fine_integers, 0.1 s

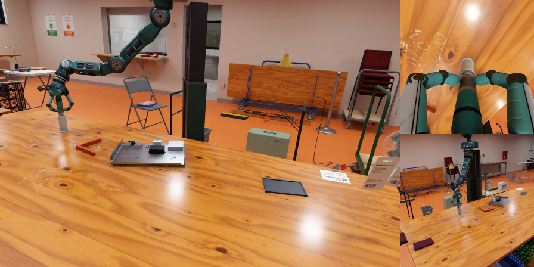R 622 46 115, 3 0 -100, -58 -82 -1, 29, tips 0 -24 136, 21 12 136, -18 11 135. Base. Camera 136 1485 494, -19 -92 -34, -98 19 5
62170,4552,11507,-29879,9481,-387,2915,0,-2382,13579,2056,1187,13571,-1825,1054,13530,0,0,0

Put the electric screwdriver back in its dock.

62028,4545,11024,-29917,9486,-253,4823,0,-3338,13729,2904,1686,13721,-2881,1657,13679,21,0,0
